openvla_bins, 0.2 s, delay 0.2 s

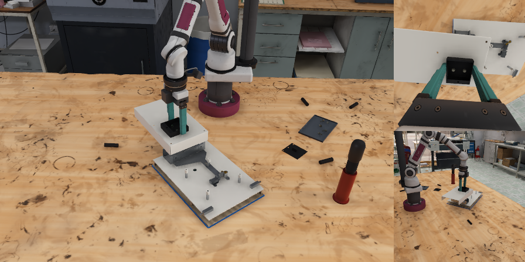R -62 -20 1139, 0 80 60, 55 51 -67, 61. Camera 815, 0 -80 -60

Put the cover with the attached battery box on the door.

148 139 109 128 125 127 162
